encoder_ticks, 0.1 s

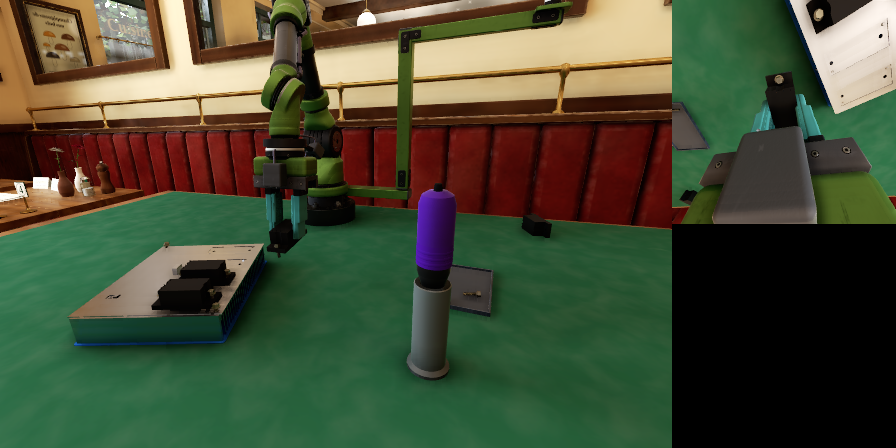R joints 3 19 24 114 -27 51 11, 376 110 99, 10 0 -99, 6 -100 1, 33. Camera 831 410 283, -86 -40 -31, -40 91 -4
2083,2267,2315,3346,1744,2624,2177,33

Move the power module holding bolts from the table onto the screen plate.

2068,2271,2262,3321,1737,2649,2313,0
